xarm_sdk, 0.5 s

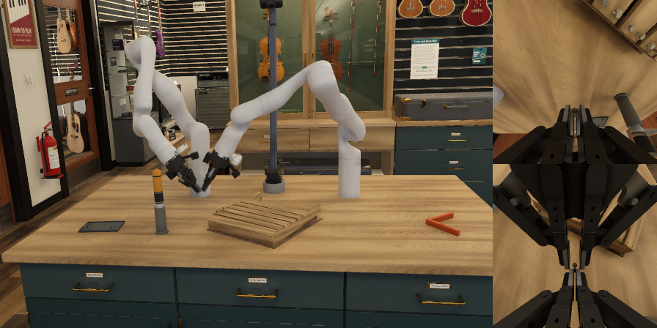R 340 -274 120, 0 61 -79, 100 0 0, 2. L 339 -233 130, 0 -50 -87, 100 0 0, 14. Camera 2002 176 633, -96 -14 -24, -14 99 -4
right.set_servo_cartesian([339.8, -274.0, 120.0, -180.0, -37.5, 90.1])
right.set_gripper_position(18)
left.set_servo_cartesian([339.3, -233.3, 130.1, 179.9, 29.9, 90.1])
left.set_gripper_position(140)

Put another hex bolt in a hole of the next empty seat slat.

right.set_gripper_position(0)
left.set_servo_cartesian([339.8, -233.1, 130.5, 180.1, 29.9, 90.1])
left.set_gripper_position(61)
